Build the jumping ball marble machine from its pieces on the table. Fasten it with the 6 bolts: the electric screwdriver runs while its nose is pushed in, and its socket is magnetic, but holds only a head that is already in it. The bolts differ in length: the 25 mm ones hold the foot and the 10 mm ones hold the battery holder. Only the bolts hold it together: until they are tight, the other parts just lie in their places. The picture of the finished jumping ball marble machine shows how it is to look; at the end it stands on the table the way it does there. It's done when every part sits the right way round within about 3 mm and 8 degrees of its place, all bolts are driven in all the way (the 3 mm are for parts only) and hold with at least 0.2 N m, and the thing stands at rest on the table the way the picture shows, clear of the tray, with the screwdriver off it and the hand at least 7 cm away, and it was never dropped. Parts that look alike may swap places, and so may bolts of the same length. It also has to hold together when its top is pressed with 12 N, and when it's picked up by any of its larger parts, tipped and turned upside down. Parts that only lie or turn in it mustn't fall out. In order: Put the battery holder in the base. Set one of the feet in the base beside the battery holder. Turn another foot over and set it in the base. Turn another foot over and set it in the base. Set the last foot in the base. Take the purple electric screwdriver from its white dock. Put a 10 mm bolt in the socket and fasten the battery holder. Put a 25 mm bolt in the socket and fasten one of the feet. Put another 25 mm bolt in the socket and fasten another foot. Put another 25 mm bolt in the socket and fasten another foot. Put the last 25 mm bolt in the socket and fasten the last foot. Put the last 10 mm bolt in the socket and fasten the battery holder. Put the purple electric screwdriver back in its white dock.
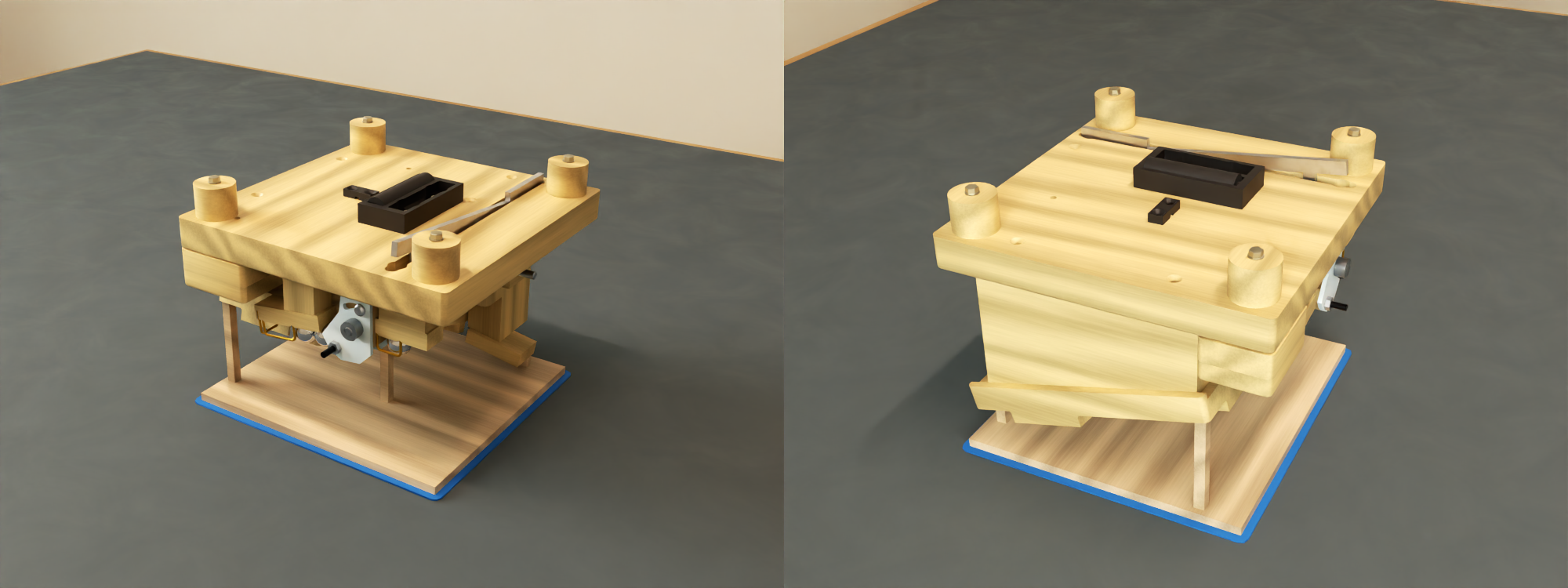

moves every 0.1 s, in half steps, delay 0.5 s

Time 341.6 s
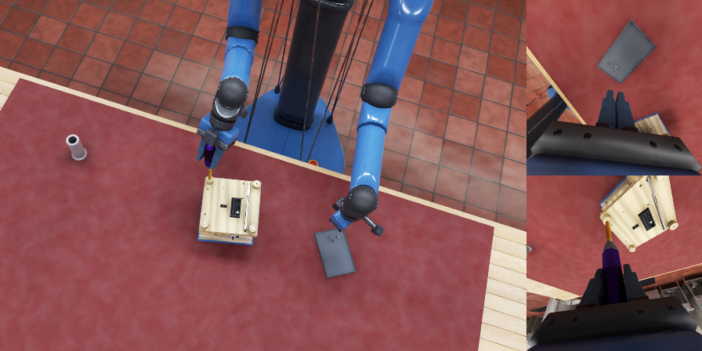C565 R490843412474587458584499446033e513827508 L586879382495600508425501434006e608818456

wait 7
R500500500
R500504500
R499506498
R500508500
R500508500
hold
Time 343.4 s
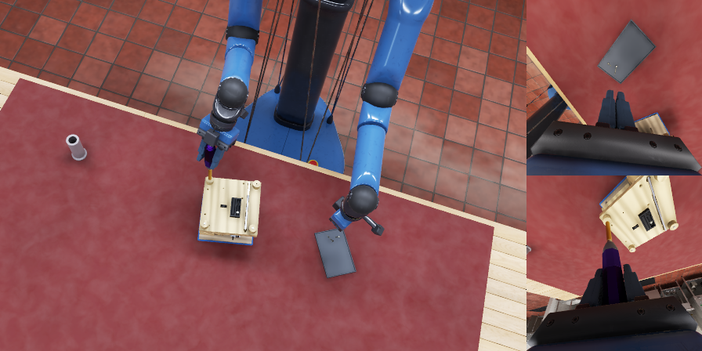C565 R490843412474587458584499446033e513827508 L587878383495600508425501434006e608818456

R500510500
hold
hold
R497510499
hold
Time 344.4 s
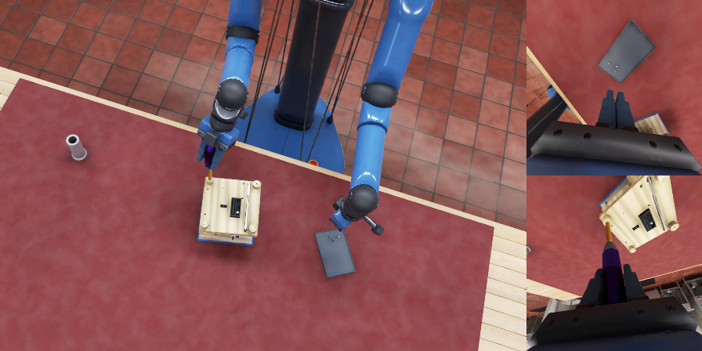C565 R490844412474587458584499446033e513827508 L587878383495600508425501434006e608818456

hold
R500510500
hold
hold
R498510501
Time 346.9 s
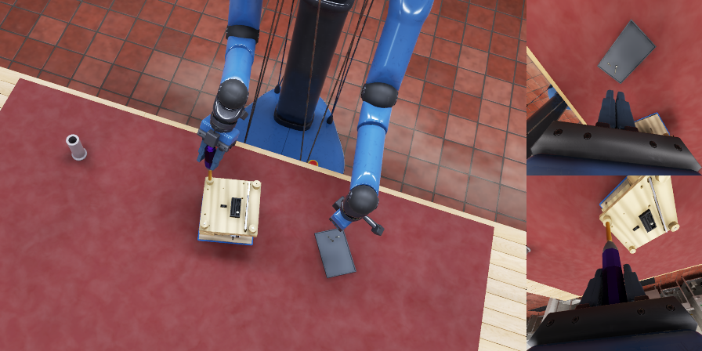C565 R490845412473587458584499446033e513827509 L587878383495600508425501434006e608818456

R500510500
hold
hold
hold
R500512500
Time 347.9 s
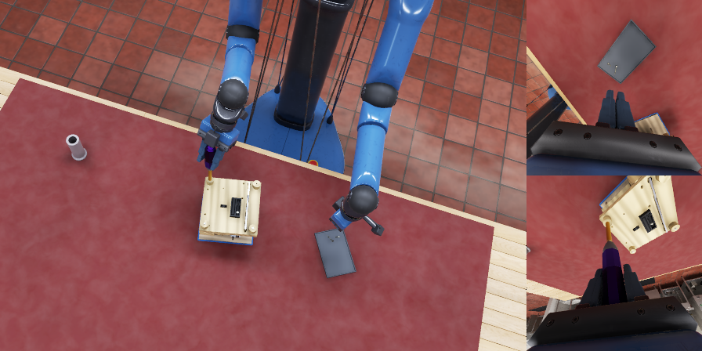C565 R490845412473587458584499446033e513827509 L587878383495600508425501434006e608818456

hold
R498510501
hold
hold
hold
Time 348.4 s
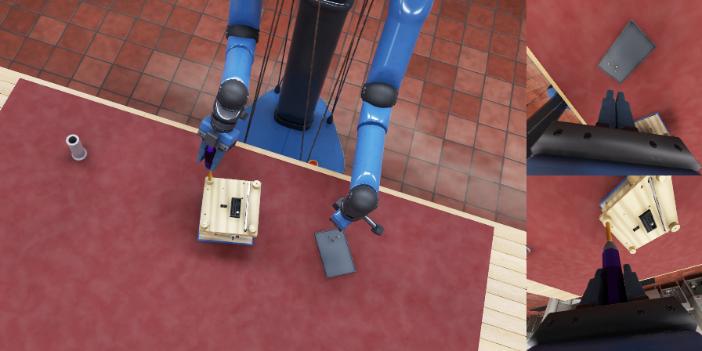C565 R490846412473587458584500446033e513827509 L587878383495600508425501434006e608818456

hold
hold
hold
hold
hold
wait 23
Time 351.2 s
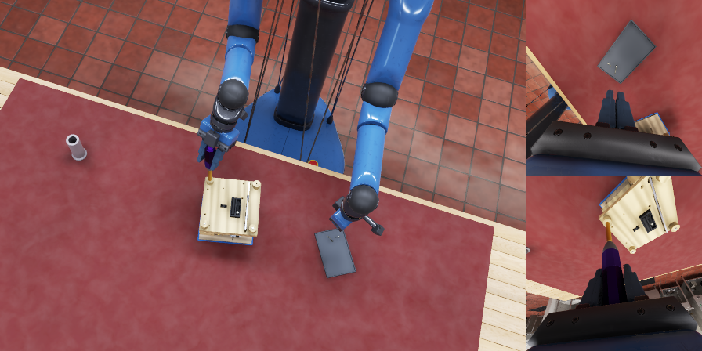C565 R490846412473587458584499446033e513827510 L587878383495600508425501434006e608818456

hold
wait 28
R500502500 L499508498
R500494500 L499520498501500502500
R500482500 L499534498505500504500
R500470500 L500544500506500506500
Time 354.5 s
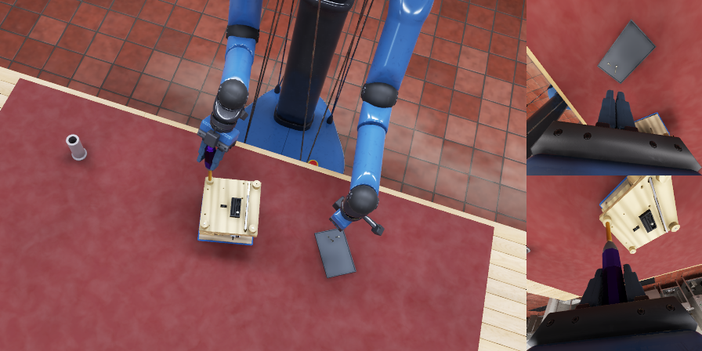C565 R490846412473587458584499446033e513827510 L587878383495600508425501434006e608818456

R500466500 L499550503506500506500
R501476502 L499550503506500506500
R506482499 L501548502506500506500
R513486495 L500544500506500506500
R528488484500496500500 L500534500
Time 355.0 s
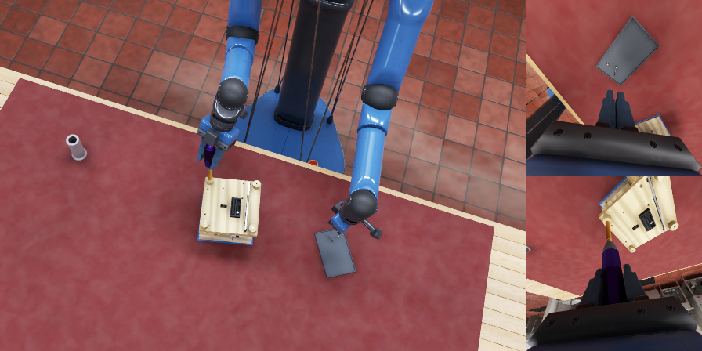C565 R490843412474587458584499446033e513827509 L586884382493599510425501434006e608818455

R545486474500490500500 L500520500501500502500
R561484465500478500500 L500508500
R574484460500464500500
R580486458500454500500
R581490460500448500500 L501500502
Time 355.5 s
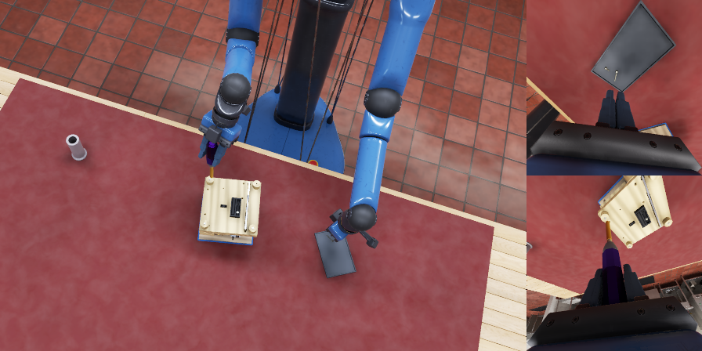C565 R492837411474587458584499446033e513826505 L586898383487598516425501434006e608813447

R583492459499446498500
R583492459499446498500
R581494460500444500500
R581496460500446500500
R576498463499450498500
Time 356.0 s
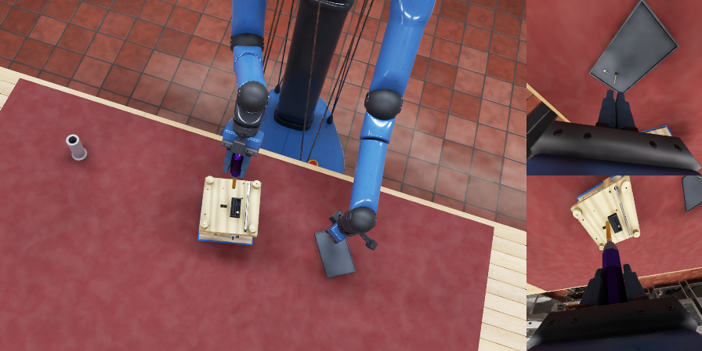C565 R511834400488587452597500475033e516823498 L586899383487598516425501434006e608812446

R569500467499456498500
R554504473500468500500
R540508481500482500500
R524510489500492500500
R511510496
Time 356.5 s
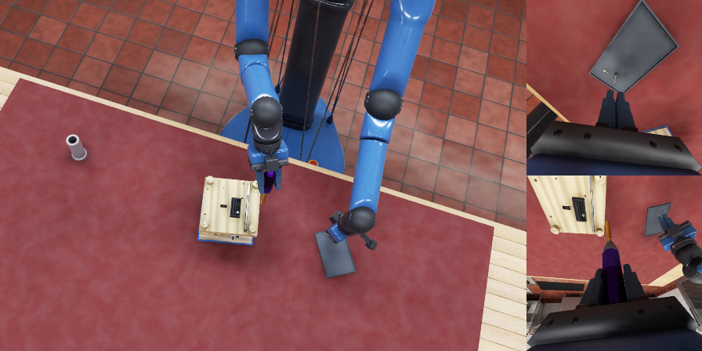C565 R534833388513587453597500526033e519819489 L586900383487598516425501434006e608812446

hold
hold
R498498501
hold
hold
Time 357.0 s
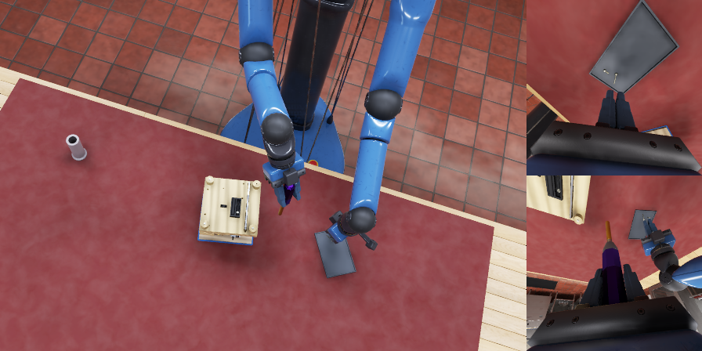C565 R545836382523587457589499546033e522815482 L586900383487598517425501434006e608812446

hold
R501502502 L501504502e501504497
R501516502e500520500 L501518502e501518497
R500532500e500536500 L500534500e500536500
R500540500e499544498 L500540500e500544500
R500534500e499540498 L500536500e500540500
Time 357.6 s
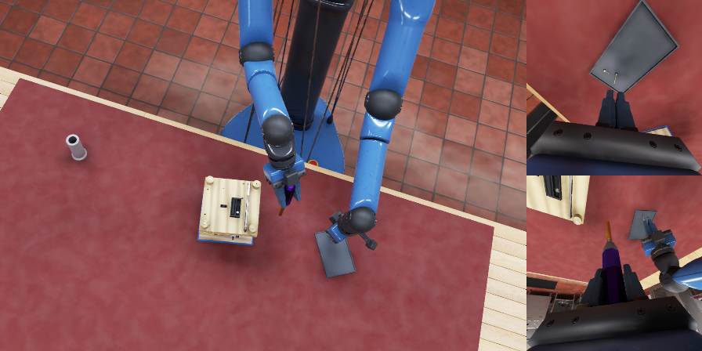C565 R545837382523587457589499545033e522815482 L586900383487598517425501434006e608812446

R498522501 L500524500e500526500
hold
hold
R502496503
hold
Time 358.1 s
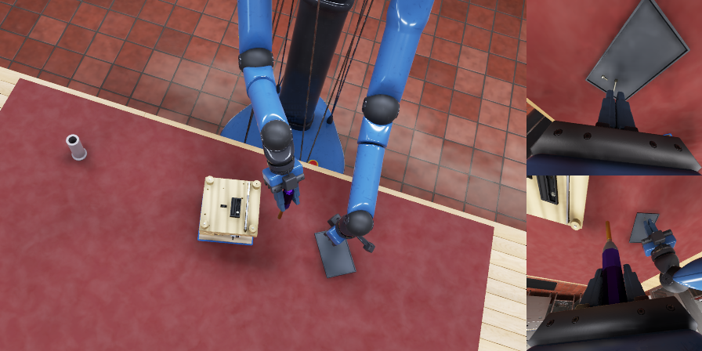C565 R545845382523587457589499545033e522821482 L586907383487598517425501434006e608818445

hold
hold
hold
hold
hold
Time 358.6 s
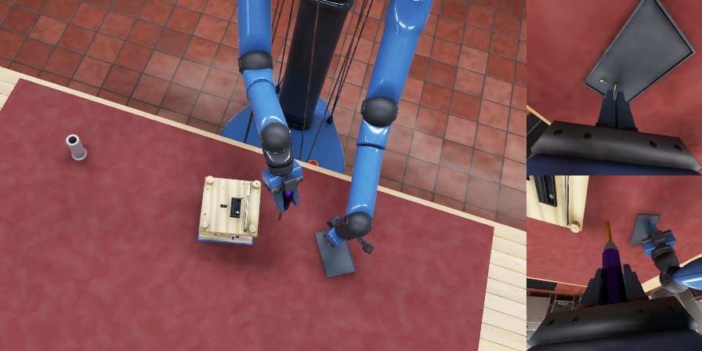C565 R545847383523587457589499545033e522824482 L586909383487598516425501434006e608821445

hold
hold
hold
hold
hold
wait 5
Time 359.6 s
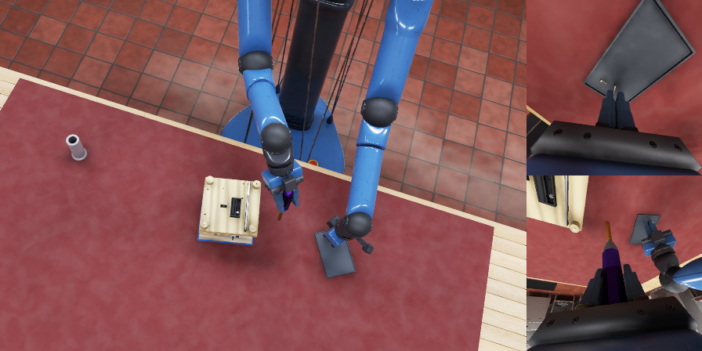C565 R545847382523587457589499545033e522824482 L586909383487598516425501434006e608821445

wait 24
L501502502
L501506502
L501510502
L503514501
L503514501500498500500
L500510500
L500504500
hold
L500500500
